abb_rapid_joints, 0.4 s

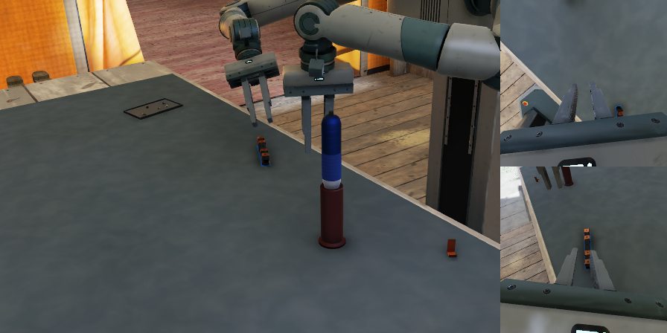R joints 65 47 -73 120 -106 47 17, 581 -49 71, 27 71 -65, 82 -52 -23, 26. L joints 82 42 -75 101 -91 98 119, 610 221 98, -3 -7 -100, 87 -49 1, 26. Torso joints 581. Base. Camera 1254 1118 573, -43 -80 -42, -86 50 -6
T_ROB_R: MoveAbsJ [65.1,47.5,-73.3,119.8,-105.6,46.6,17.1], vmax, fine, tool0;
T_ROB_R: g_MoveTo 26.5;
T_ROB_L: MoveAbsJ [81.9,41.6,-74.6,100.7,-91.0,98.4,119.1], vmax, fine, tool0;
T_ROB_L: g_MoveTo 26.5;
Set_torso [581.3];
Set_base [0.0,0.0,0.0];

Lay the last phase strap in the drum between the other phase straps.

T_ROB_R: MoveAbsJ [59.7,46.7,-67.4,119.7,-93.7,37.8,41.6], vmax, fine, tool0;
T_ROB_R: g_MoveTo 29.5;
T_ROB_L: MoveAbsJ [81.4,52.8,-73.5,101.1,-90.8,99.5,106.4], vmax, fine, tool0;
Set_torso [582.5];
Set_base [0.0,-0.1,0.0];
